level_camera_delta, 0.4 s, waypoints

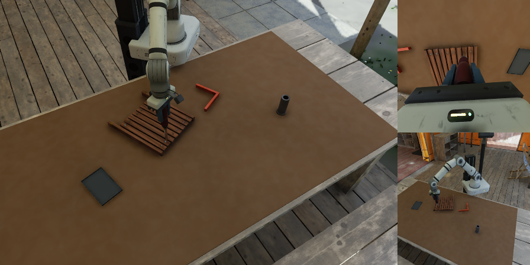R -130 888 789, 0 100 1, -54 1 -84, 34. Base. Camera 1849, 0 78 62, 100 -1 0

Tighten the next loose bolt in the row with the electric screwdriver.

R493510499500500500466 B500500500
